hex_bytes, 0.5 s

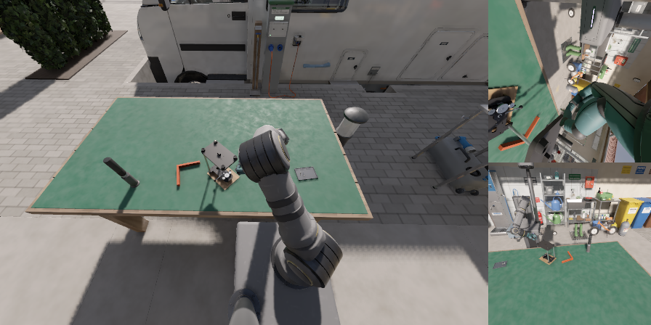R -33 590 393, -73 59 34, -32 14 -94, 0, tips 15 34 90, 16 45 92, 5 36 59. Base. Head 1 55. Camera 798, 0 82 58, 100 0 0

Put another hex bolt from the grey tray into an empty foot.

63E89497299970B8CAFFF800800800800800800800800800800800800800800
